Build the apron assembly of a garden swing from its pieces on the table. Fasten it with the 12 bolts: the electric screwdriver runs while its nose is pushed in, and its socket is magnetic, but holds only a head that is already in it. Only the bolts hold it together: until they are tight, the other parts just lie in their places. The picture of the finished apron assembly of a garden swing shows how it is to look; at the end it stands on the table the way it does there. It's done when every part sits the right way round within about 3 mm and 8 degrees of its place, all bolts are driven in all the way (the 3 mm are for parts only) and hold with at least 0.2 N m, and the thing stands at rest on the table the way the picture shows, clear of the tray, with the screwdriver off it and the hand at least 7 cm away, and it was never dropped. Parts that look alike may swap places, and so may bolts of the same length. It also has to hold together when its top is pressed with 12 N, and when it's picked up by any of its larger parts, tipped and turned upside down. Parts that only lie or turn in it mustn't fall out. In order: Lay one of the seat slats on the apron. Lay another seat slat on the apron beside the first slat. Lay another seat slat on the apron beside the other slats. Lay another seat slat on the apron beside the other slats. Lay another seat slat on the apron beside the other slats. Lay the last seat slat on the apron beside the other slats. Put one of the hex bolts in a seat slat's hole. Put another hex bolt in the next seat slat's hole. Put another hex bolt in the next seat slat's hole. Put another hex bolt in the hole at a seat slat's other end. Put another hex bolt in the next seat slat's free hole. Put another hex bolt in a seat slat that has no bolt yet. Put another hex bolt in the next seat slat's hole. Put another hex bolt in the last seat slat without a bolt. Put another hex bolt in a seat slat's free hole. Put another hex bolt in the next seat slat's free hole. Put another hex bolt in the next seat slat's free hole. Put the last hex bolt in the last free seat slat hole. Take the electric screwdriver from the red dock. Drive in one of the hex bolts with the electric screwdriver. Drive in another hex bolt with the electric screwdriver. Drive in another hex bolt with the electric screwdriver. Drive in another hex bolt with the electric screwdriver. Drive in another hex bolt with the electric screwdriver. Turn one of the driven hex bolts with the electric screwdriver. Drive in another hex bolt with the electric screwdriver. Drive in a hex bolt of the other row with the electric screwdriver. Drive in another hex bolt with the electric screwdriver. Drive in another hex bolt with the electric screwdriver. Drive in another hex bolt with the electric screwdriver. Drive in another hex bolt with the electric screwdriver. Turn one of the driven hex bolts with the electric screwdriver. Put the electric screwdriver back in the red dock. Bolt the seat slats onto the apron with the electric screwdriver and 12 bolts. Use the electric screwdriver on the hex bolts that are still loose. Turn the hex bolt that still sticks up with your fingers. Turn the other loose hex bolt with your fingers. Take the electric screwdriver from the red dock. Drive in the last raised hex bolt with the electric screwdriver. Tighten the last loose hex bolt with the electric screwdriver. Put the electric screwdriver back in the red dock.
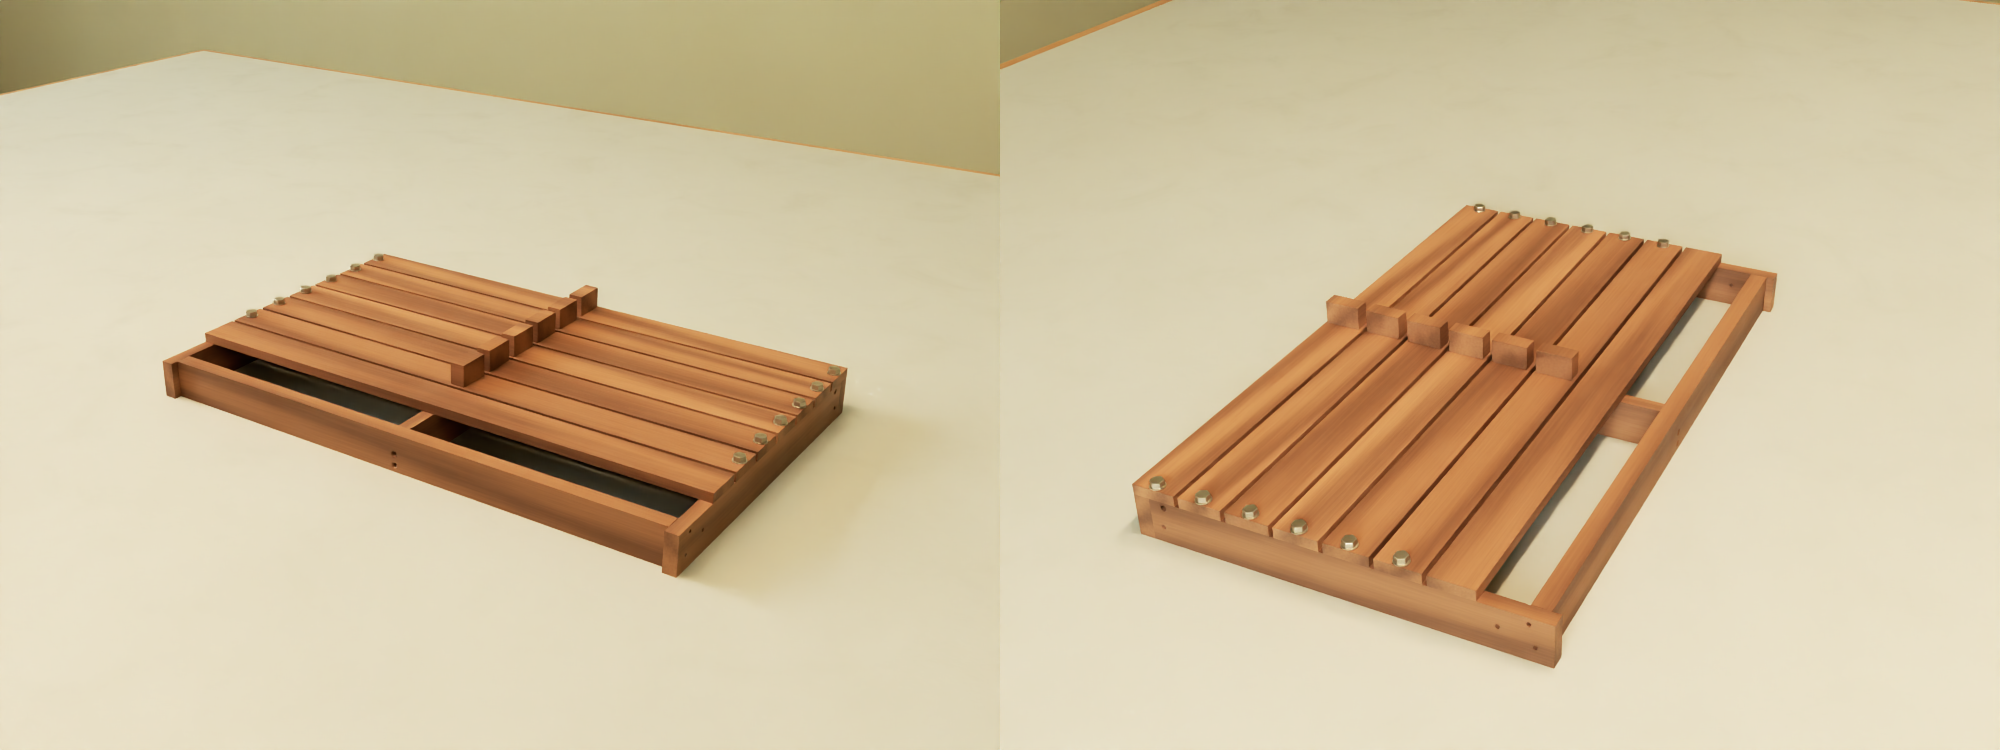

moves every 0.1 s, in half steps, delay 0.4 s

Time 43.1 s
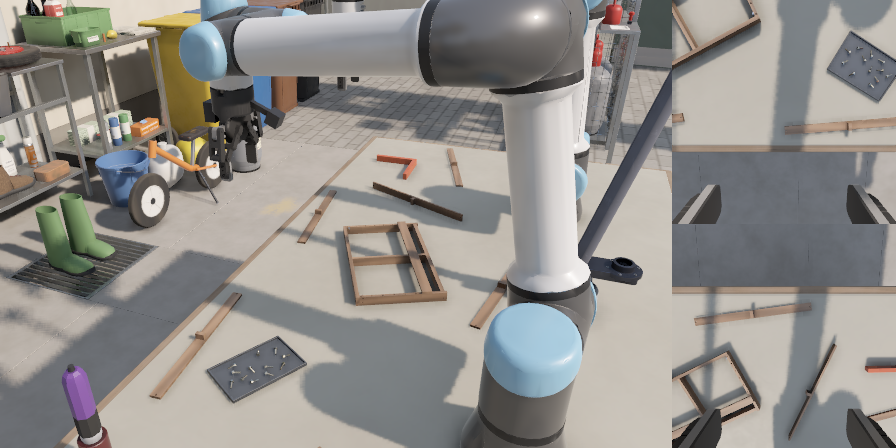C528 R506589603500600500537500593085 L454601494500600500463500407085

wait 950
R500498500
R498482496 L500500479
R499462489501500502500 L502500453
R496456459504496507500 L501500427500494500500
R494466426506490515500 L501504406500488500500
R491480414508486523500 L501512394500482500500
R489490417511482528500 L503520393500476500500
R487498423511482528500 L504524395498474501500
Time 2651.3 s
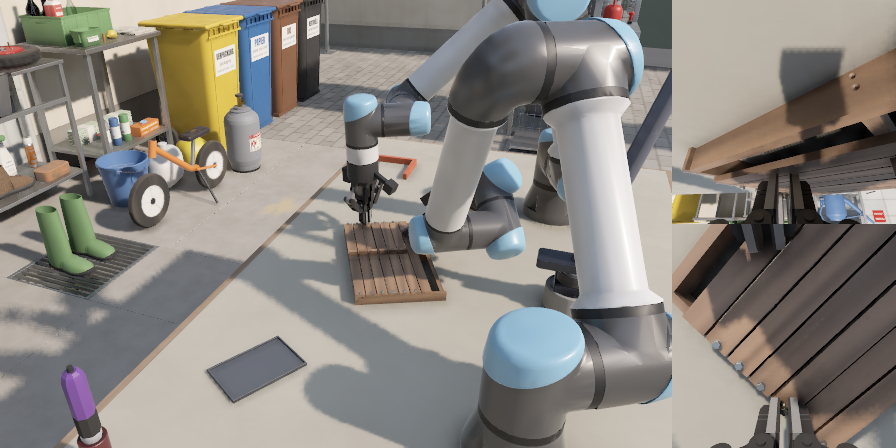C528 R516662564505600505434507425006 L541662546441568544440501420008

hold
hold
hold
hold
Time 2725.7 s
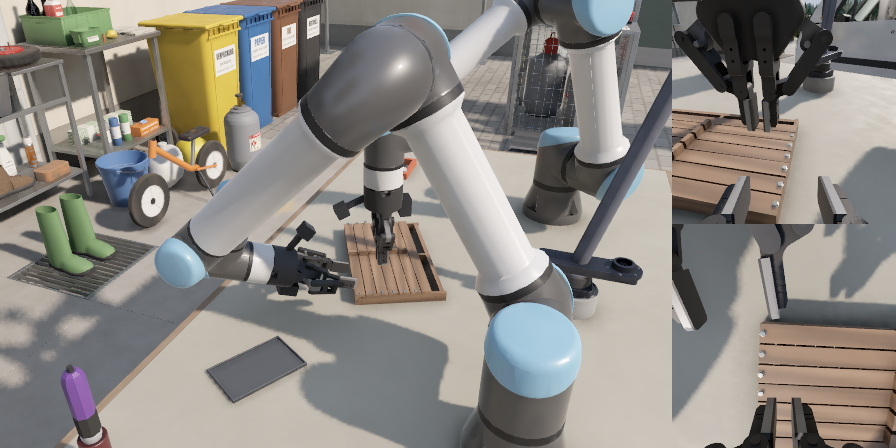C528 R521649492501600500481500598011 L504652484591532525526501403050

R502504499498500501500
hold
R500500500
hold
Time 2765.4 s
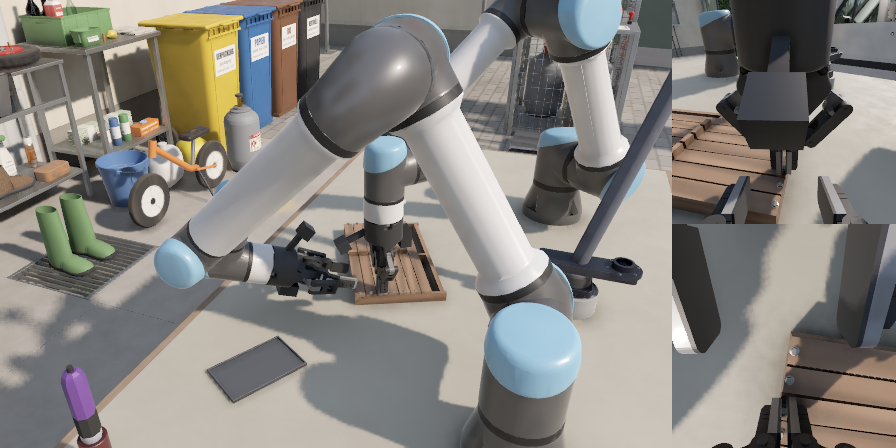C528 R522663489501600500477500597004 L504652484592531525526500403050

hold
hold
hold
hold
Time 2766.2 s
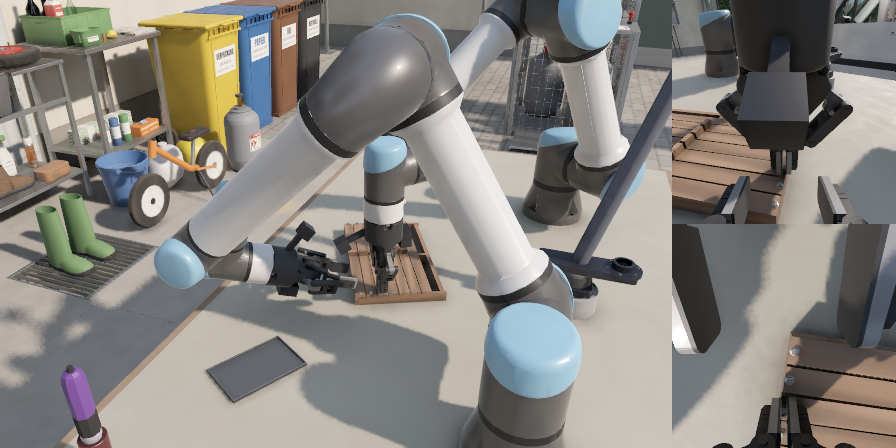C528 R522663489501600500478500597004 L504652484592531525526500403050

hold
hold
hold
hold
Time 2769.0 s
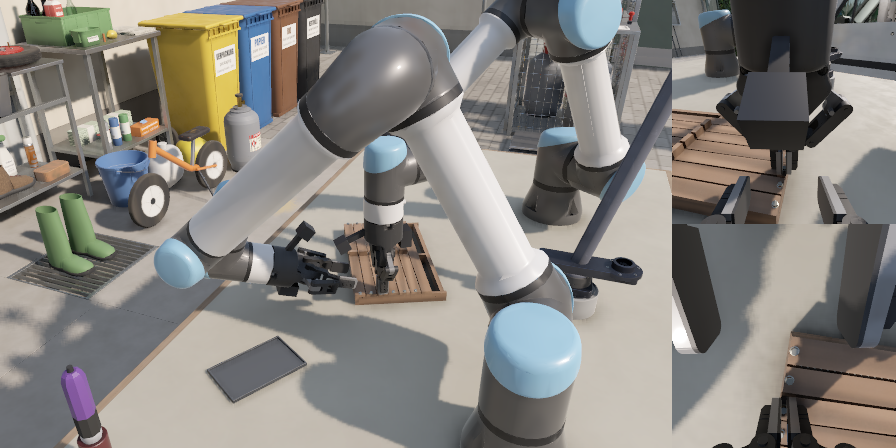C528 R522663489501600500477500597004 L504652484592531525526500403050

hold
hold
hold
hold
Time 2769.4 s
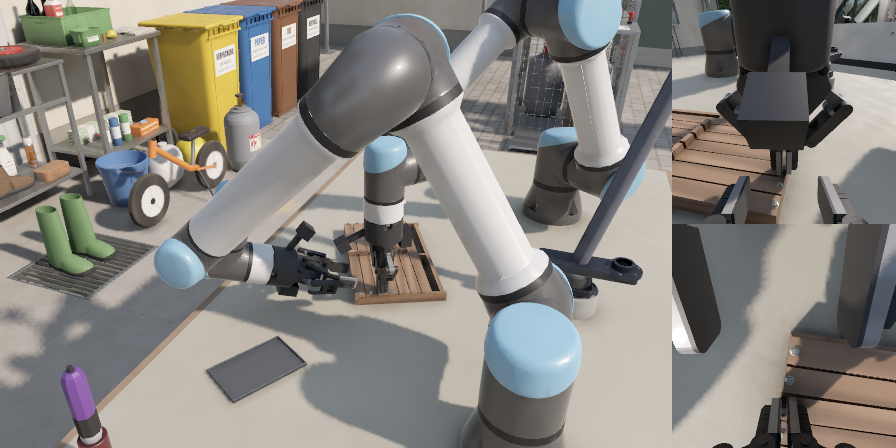C528 R522663489501600500478500597004 L504652484592531525526500403050

hold
hold
hold
hold
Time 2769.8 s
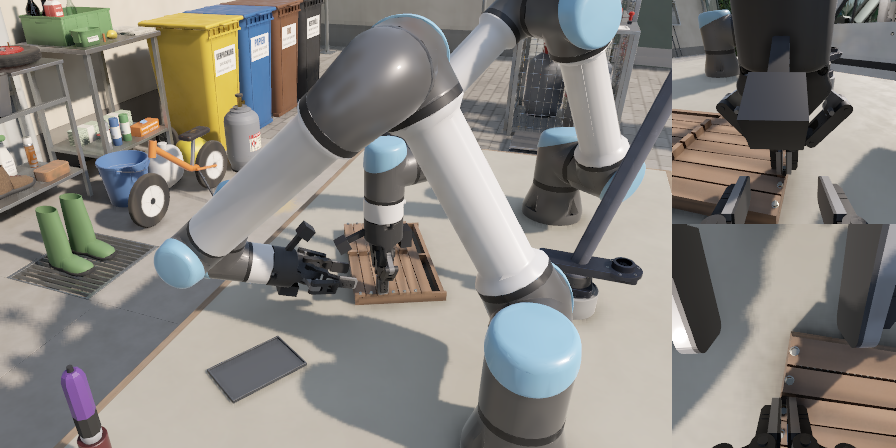C528 R522663489501600500478500597004 L504652484592531525526500403050

hold
hold
R500502500
R500506500
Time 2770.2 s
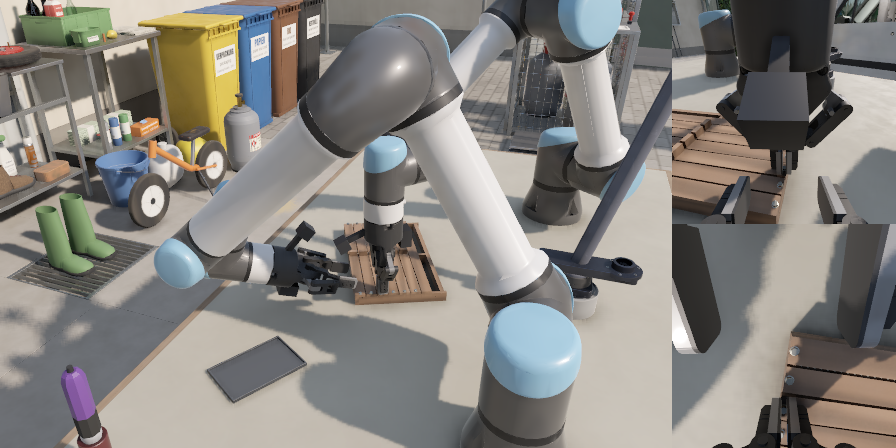C528 R522663489501600500477500597004 L504652484592531525526500403050

R500512500
R500518500
R500522500
R500524500
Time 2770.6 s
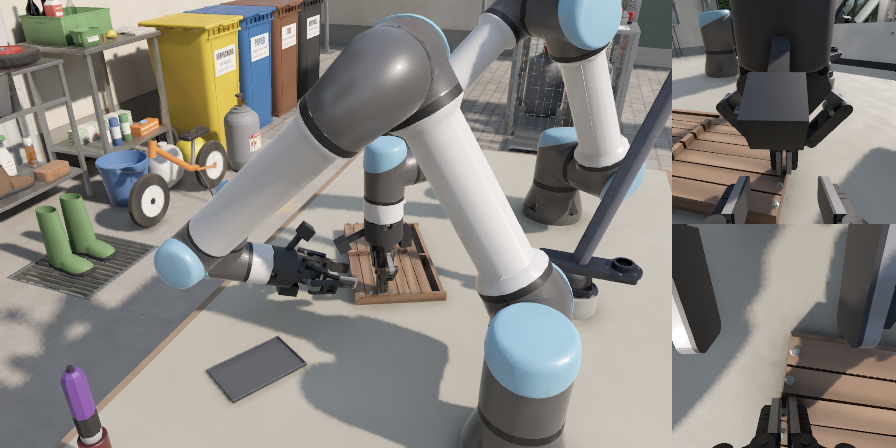C528 R522663489501600500477500597004 L504652484592531525526500403050

R500526500
hold
hold
hold
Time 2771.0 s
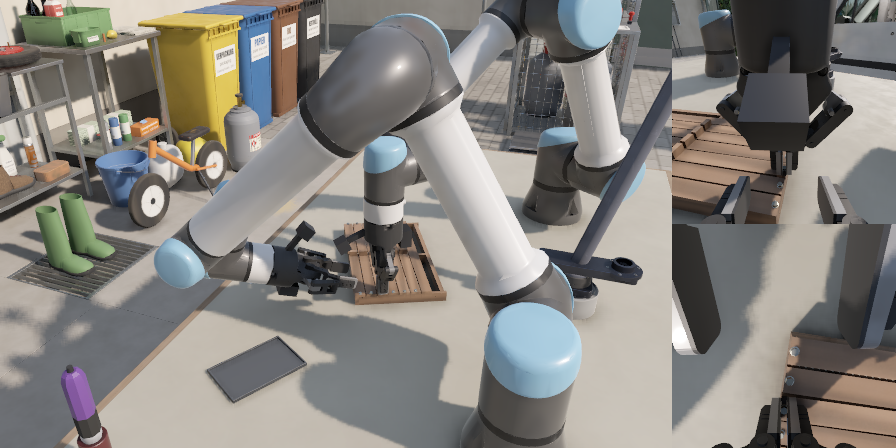C528 R521663488501600500477500597004 L504652484592531525526500403050

hold
hold
hold
hold
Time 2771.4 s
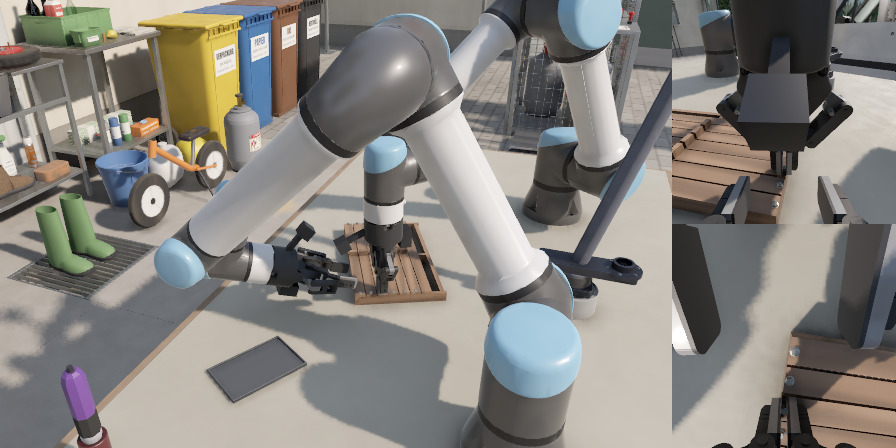C528 R521663488501600500478500597004 L504652484592531525526500403050

hold
hold
hold
hold
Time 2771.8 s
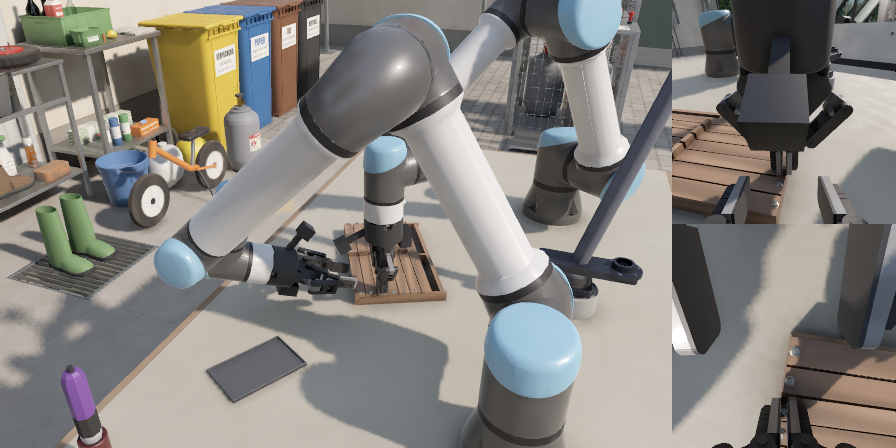C528 R521663488501600500478500597004 L504652484592531525526500403050

hold
hold
hold
hold
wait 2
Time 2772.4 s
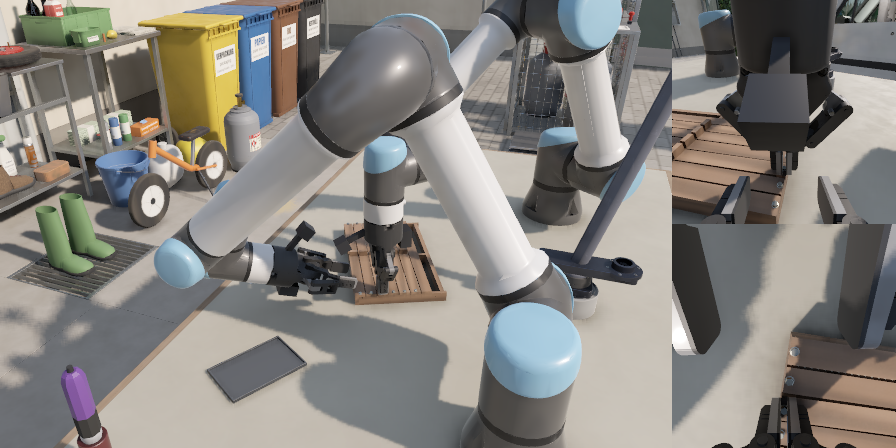C528 R521663488501600500478500597004 L504652484592531525526500403050

hold
hold
hold
hold
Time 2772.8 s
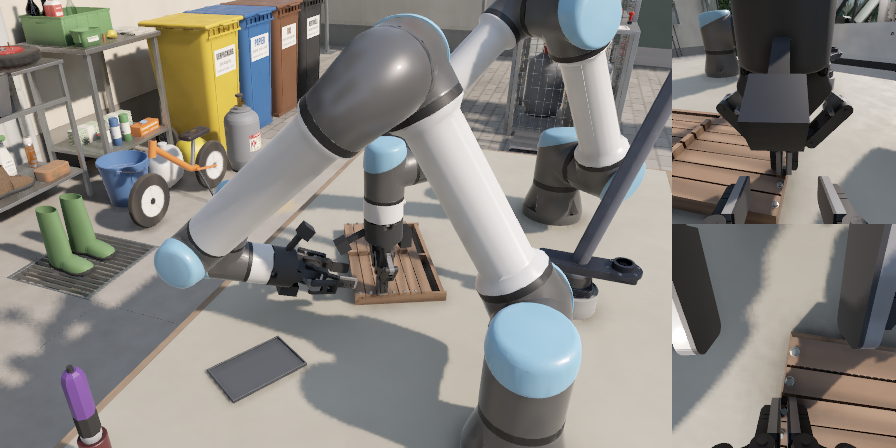C528 R521663488501600500478500597004 L504652484592531525526500403050

hold
hold
hold
hold
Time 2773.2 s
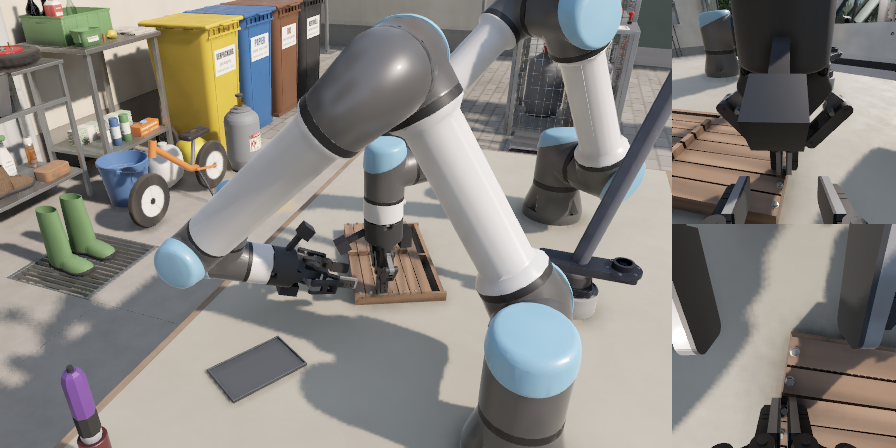C528 R521663488501600500478500597004 L504652484592531525526500403050

hold
hold
hold
hold
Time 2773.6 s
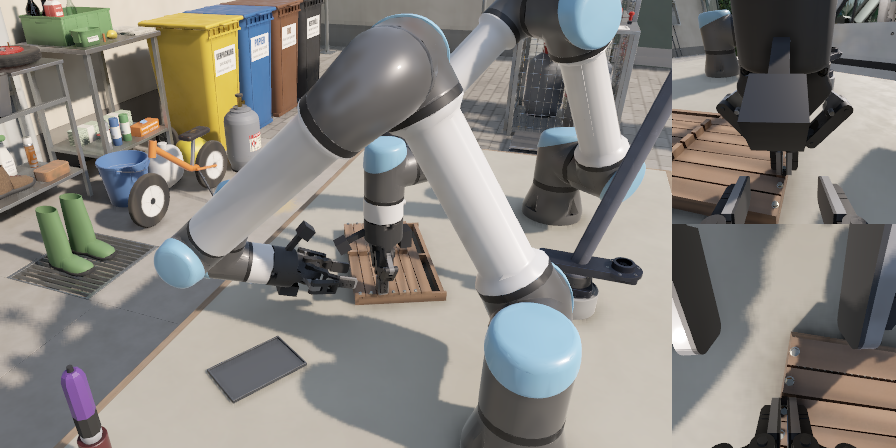C528 R521663488501600500478500597004 L504652484592531525526500403050

hold
hold
hold
hold
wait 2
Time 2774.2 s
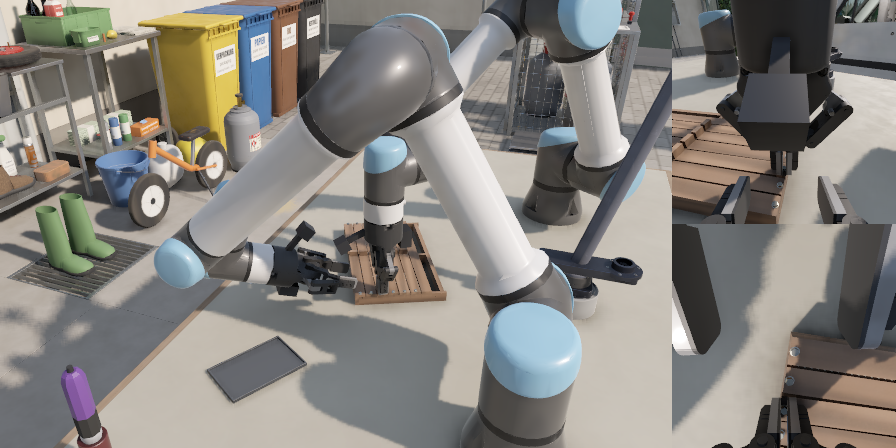C528 R521663488501600500477500597004 L504652484592531525526500403050

hold
hold
hold
hold
hold
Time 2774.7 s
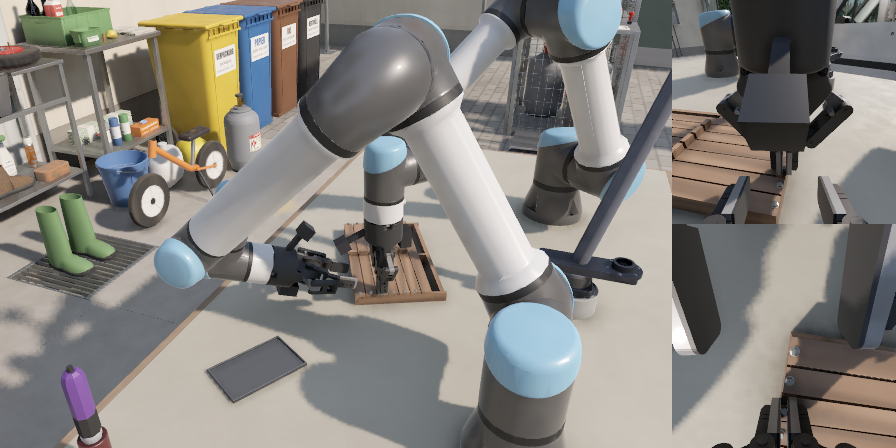C528 R521663488501600500477500597004 L504652484592531525526500403050

hold
hold
hold
hold
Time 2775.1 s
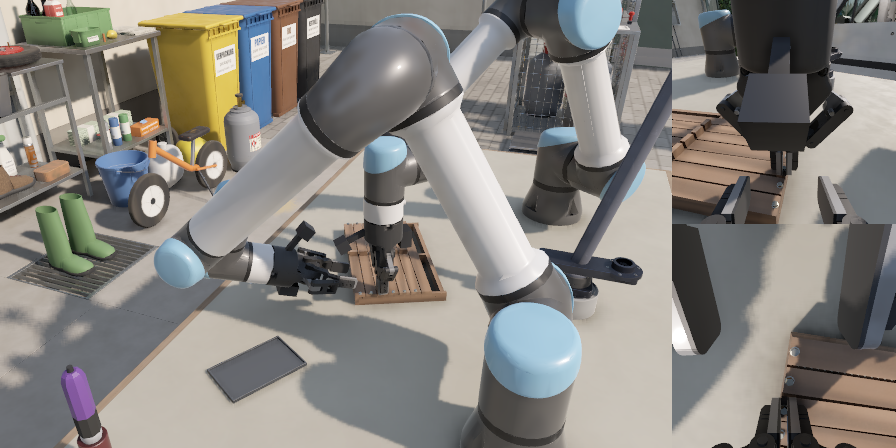C528 R521663488501600500477500597004 L504652484592531525526500403050

hold
hold
hold
hold
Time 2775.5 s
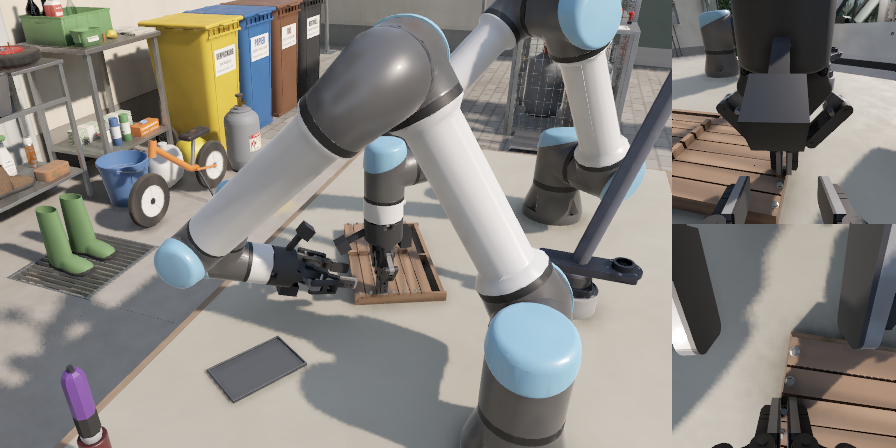C528 R521663488501600500478500597004 L504652484592531525526500403050

hold
hold
hold
hold
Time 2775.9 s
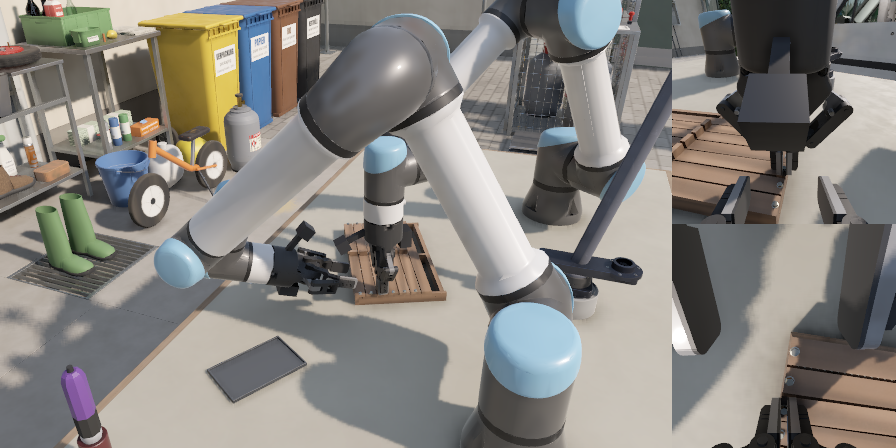C528 R521663488501600500478500597004 L504652484592531525526500403050

hold
hold
hold
hold
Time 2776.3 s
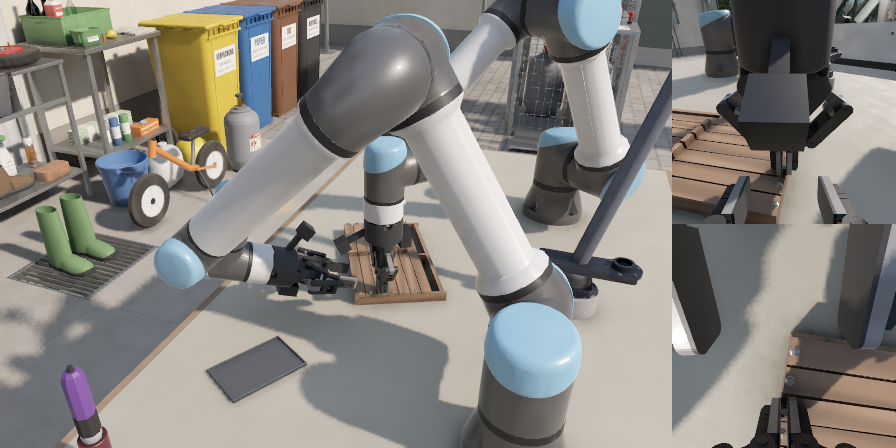C528 R521663488501600500478500597004 L504652484592531525526500403050

hold
hold
hold
hold
hold
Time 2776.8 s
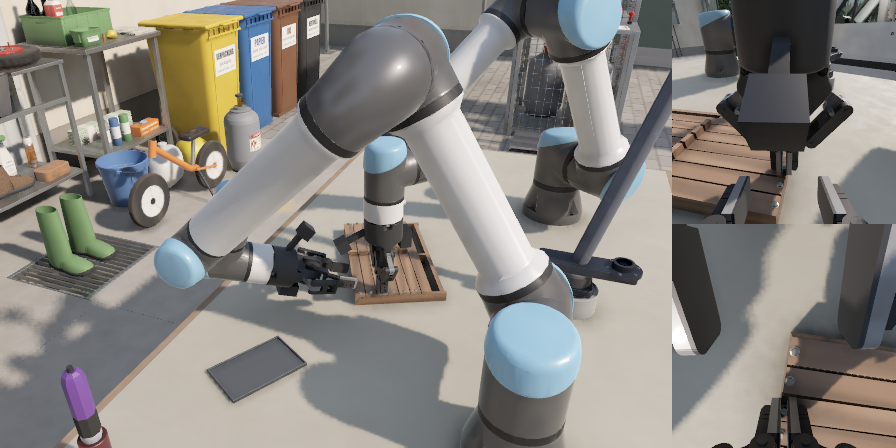C528 R521663488501600500478500597004 L504652484592531525526500403050

hold
hold
hold
hold
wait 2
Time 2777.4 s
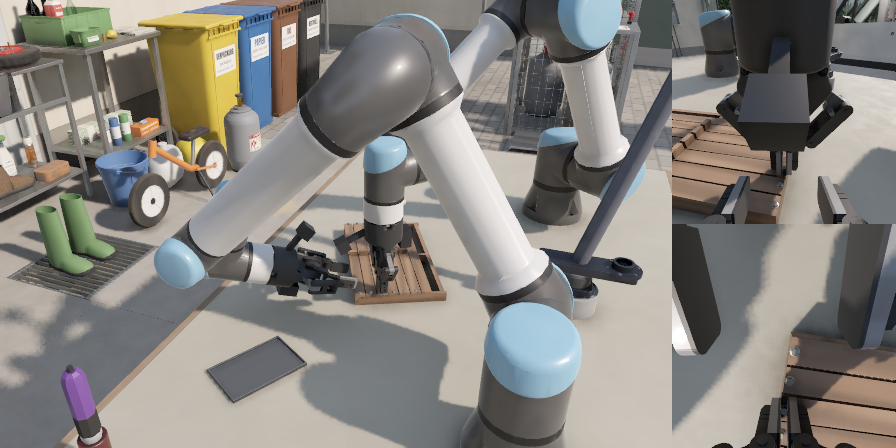C528 R521663488501600500478500597004 L504652484592531525526500403050

hold
hold
hold
hold
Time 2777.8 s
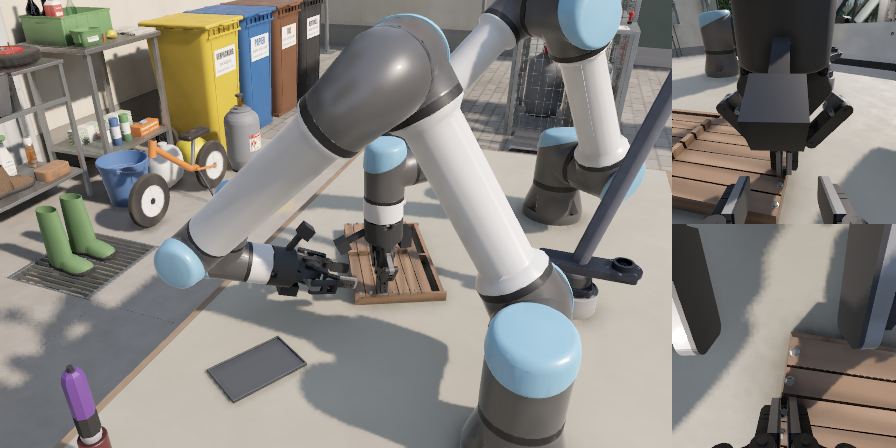C528 R521663488501600500478500597004 L504652484592531525526500403050

hold
hold
hold
hold
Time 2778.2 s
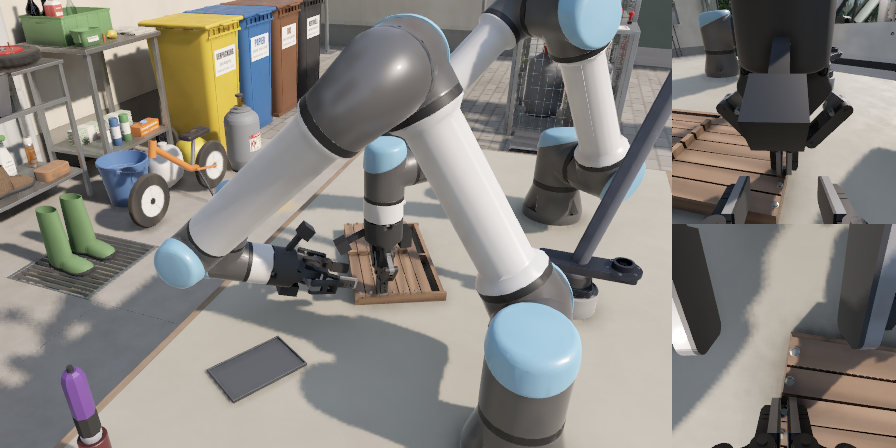C528 R521663488501600500478500597004 L504652484592531525526500403050

hold
L503502501500500500496
L514508504
L525514504499500503500
L528516505
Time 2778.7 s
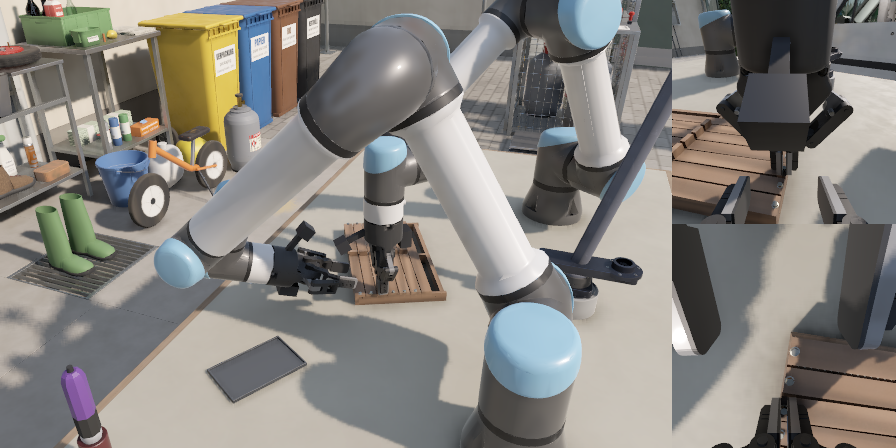C528 R521663488501600500478500597004 L504652484592531525526500403050

L524514507499498503500
L522514506499498503500
L521512505
L521510505499500503500
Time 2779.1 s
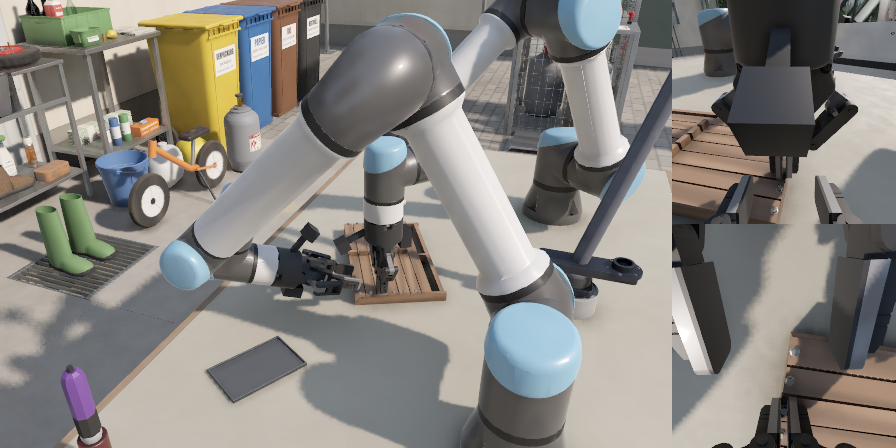C528 R521663488501600500478500597004 L507654484591532525526500403046

L518508504
L513508502
L503506501
hold
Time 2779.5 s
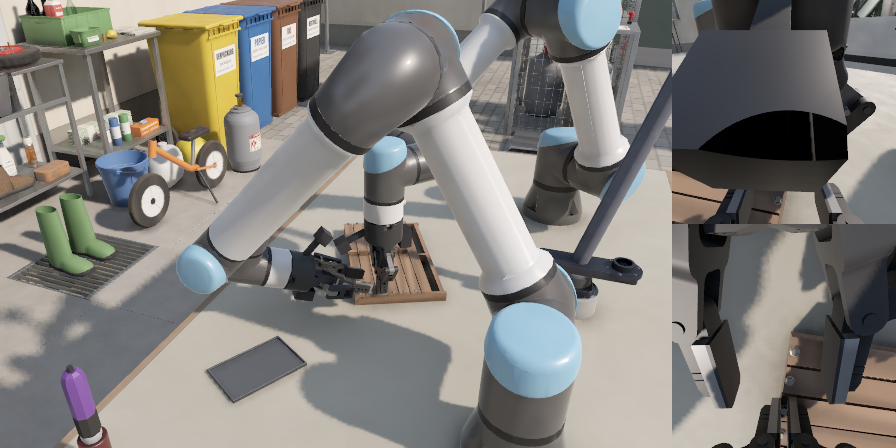C528 R521663488501600500478500597004 L512657486591533525527500404046

L500502500
hold
hold
hold
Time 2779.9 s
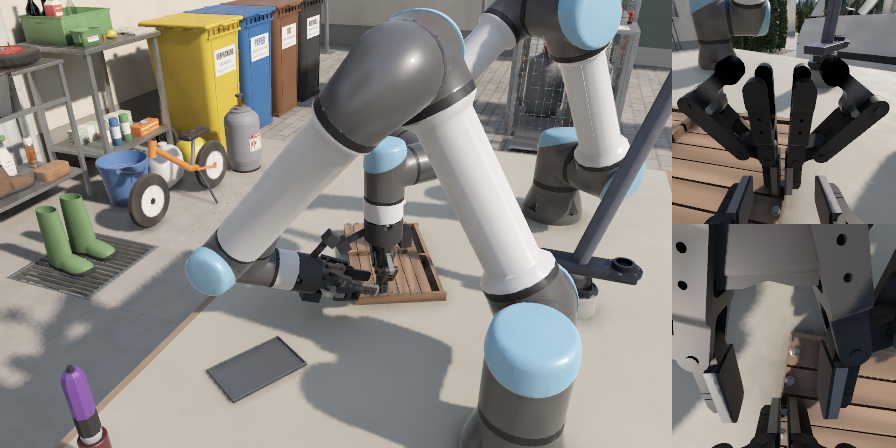C528 R521663488501600500478500597004 L514659486591534525527500404046

hold
hold
hold
hold
hold
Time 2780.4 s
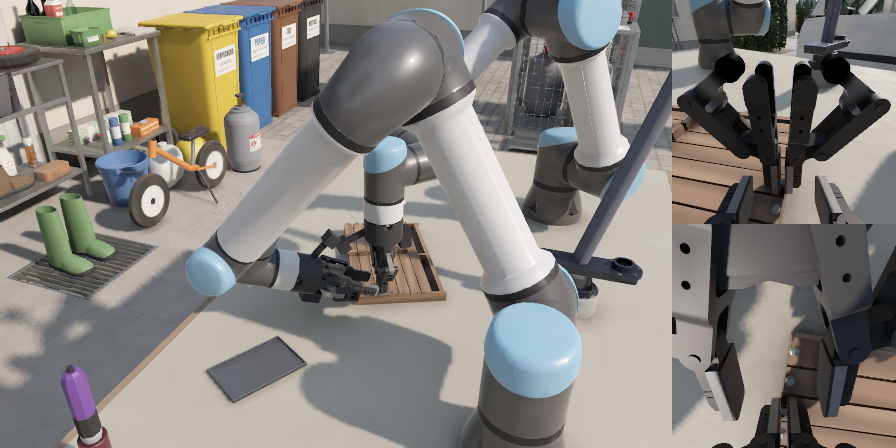C528 R521663488501600500478500597004 L514659486590534525527500404046

hold
hold
hold
hold
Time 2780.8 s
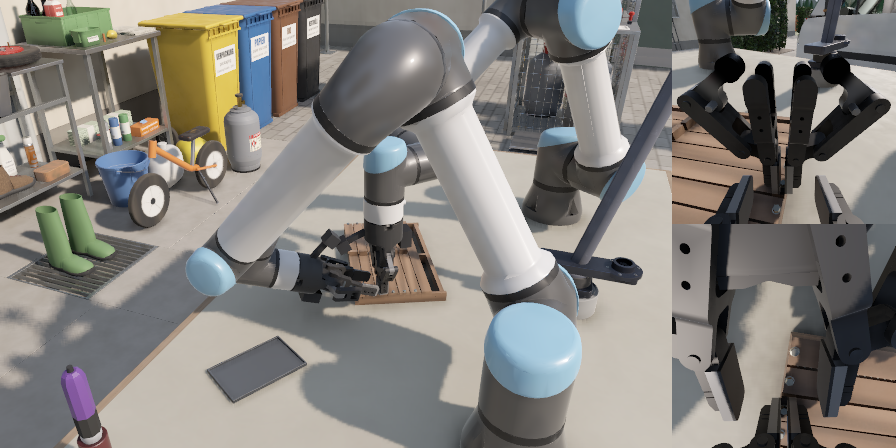C528 R521663488501600500478500597004 L514659486590534525527500404046

hold
hold
hold
hold
hold
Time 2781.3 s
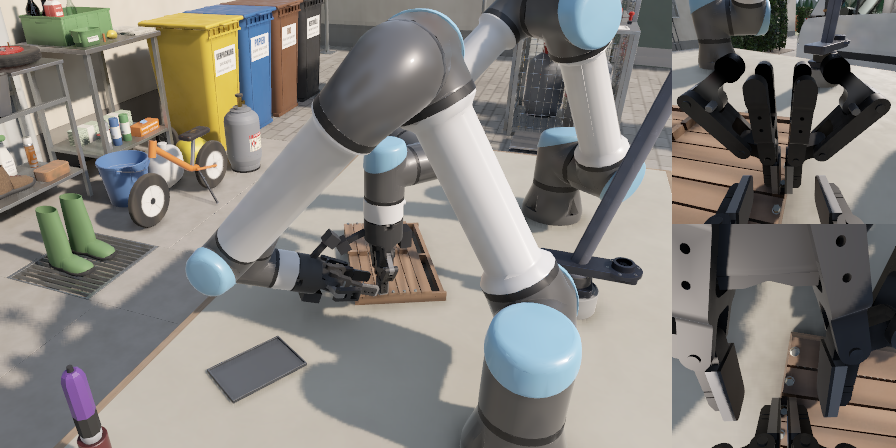C528 R521663488501600500477500597004 L514659486590534525527500404046

hold
hold
hold
hold
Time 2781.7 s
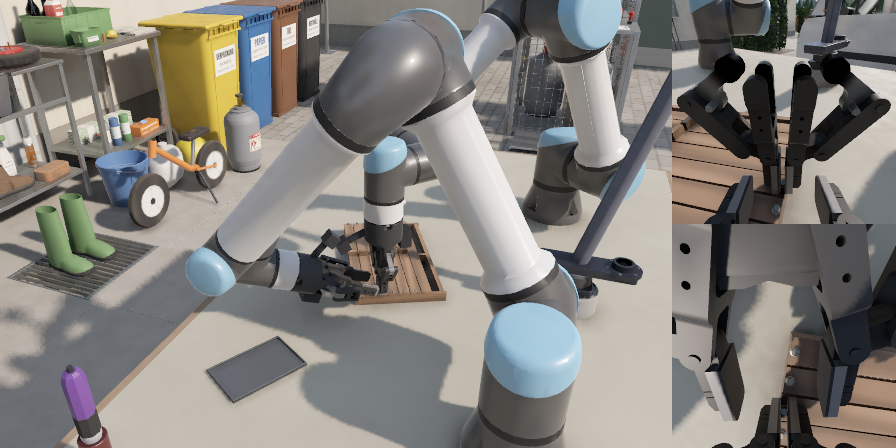C528 R521663488501600500477500597004 L514659486590534525527500404046

hold
hold
hold
hold
hold
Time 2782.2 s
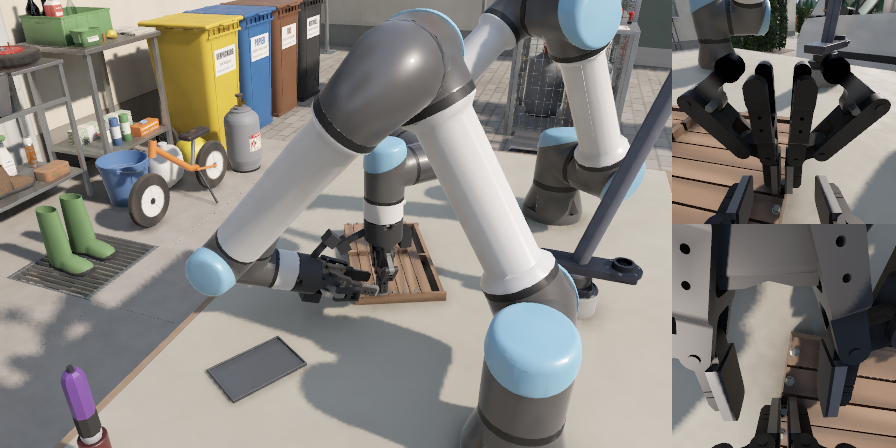C528 R521663488501600500477500597004 L514659486590534525527500404046

hold
hold
hold
hold
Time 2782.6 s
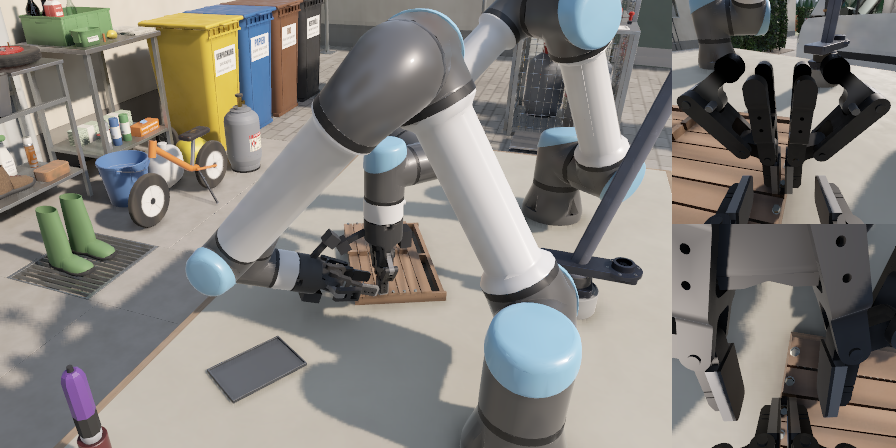C528 R521663488501600500478500597004 L514659486590534525527500404046

hold
hold
hold
hold
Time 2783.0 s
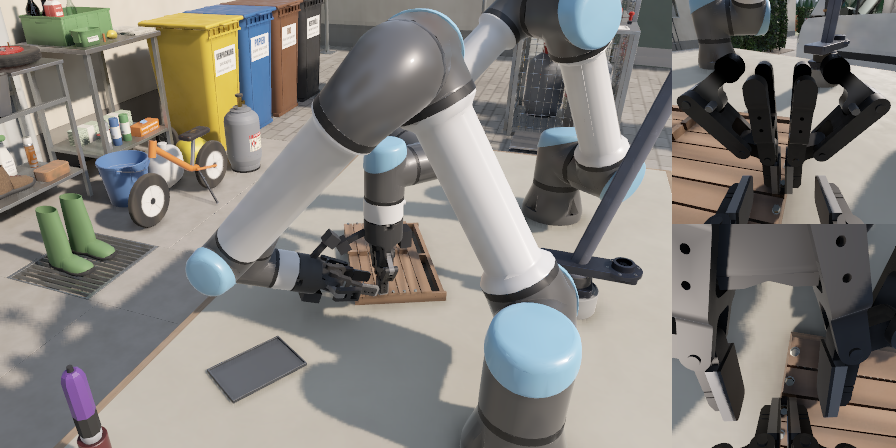C528 R521663488501600500478500597004 L514659486590534525527500404046

hold
hold
hold
hold
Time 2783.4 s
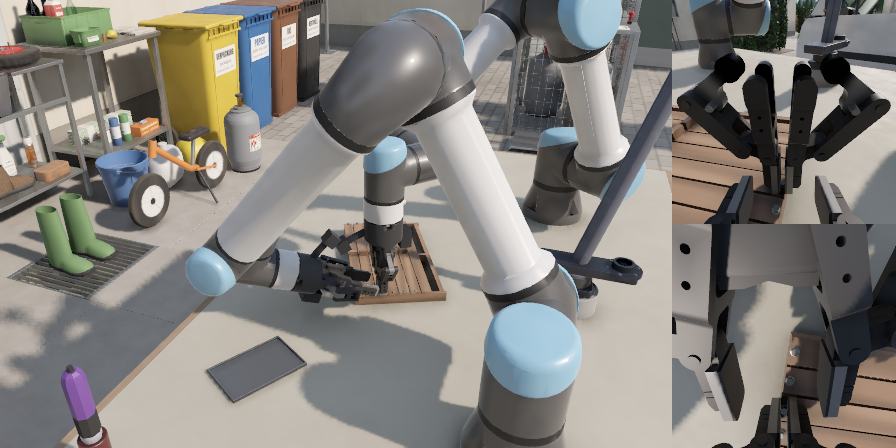C528 R521663488501600500477500597004 L514659486590534525527500404046

hold
hold
hold
hold
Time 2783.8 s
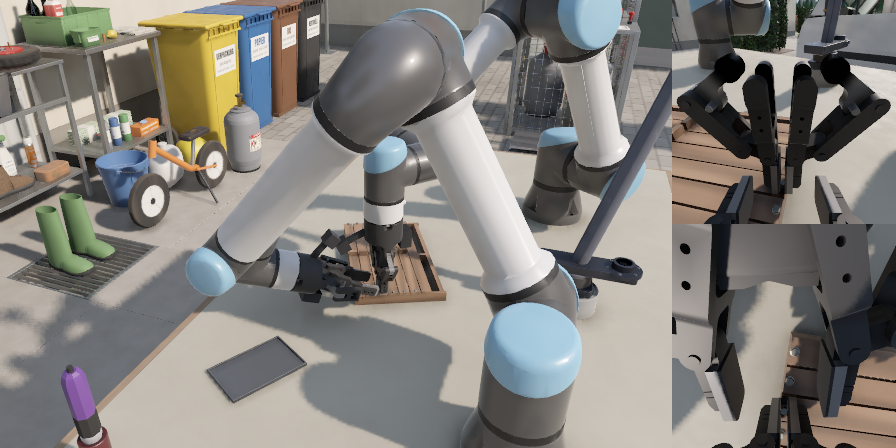C528 R521663488501600500478500597004 L514659486590534525527500404046

hold
hold
hold
hold
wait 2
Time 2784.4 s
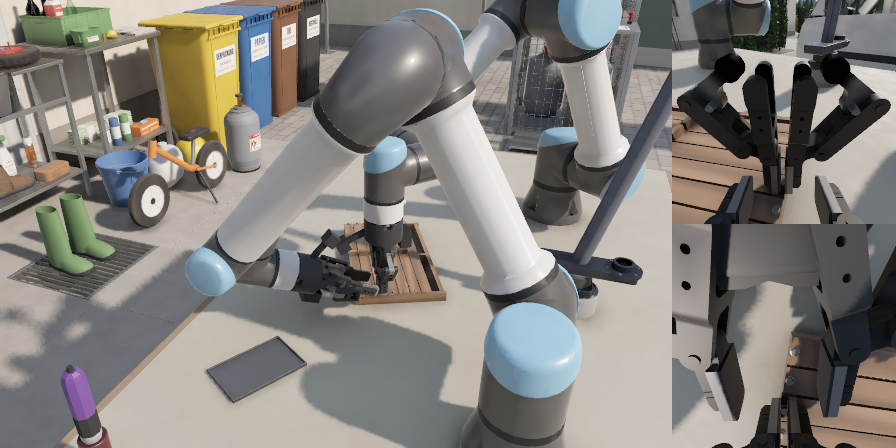C528 R521663488501600500477500597004 L514659486590534525527500404046

hold
hold
hold
hold
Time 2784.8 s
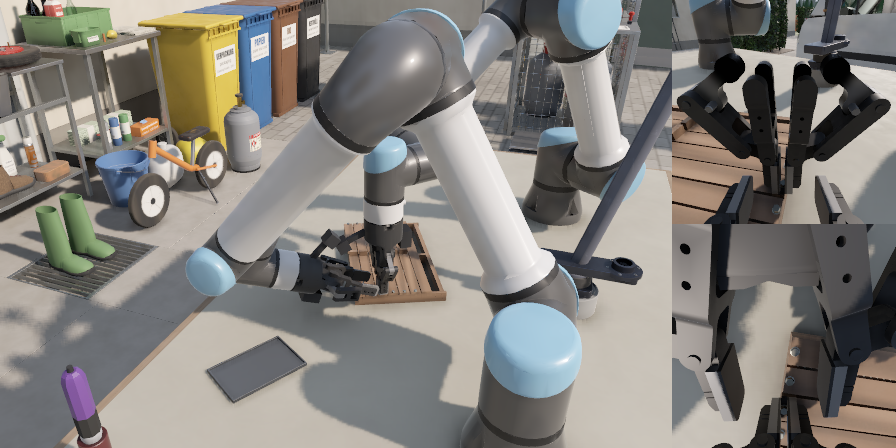C528 R521663488501600500477500597004 L514659486590534525527500404046

hold
hold
hold
hold
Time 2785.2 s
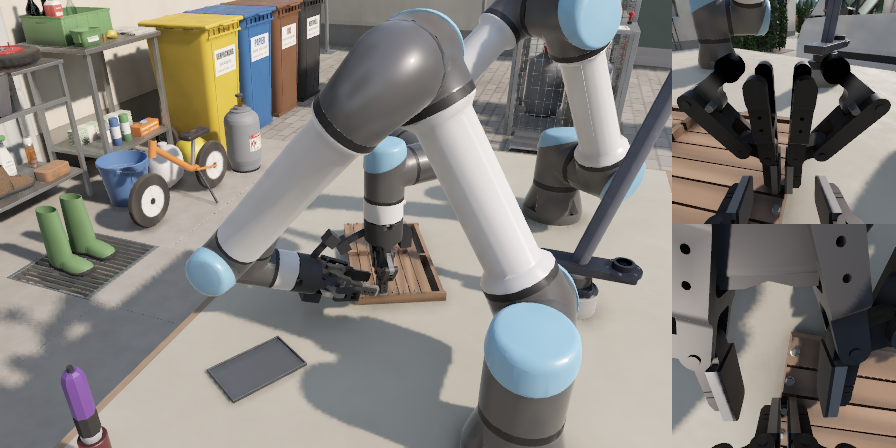C528 R521663488501600500477500597004 L514659486590534525527500404046

hold
hold
hold
hold
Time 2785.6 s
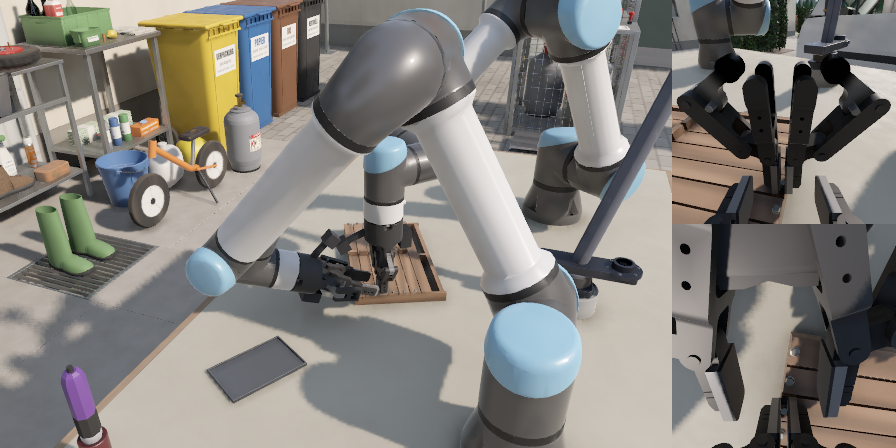C528 R521663488501600500477500597004 L514659486590534525527500404046

L503500501
L506502503
L509504504
L511504503
L511504503
L511504503
L500500500
